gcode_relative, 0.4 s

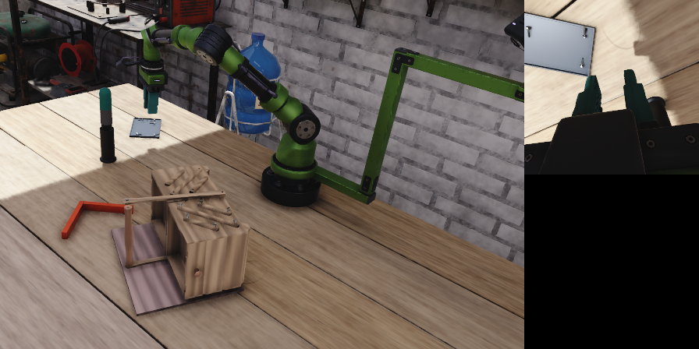R 117 -476 126, -1 -6 -100, 36 93 -6, 29. Camera 1016 626 708, -71 -51 -49, -63 77 12

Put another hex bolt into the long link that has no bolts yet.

G91 G1 X-15.4 Y-28.4 Z-44.7 A1.9 B-0.6 C-16.2 S28.6
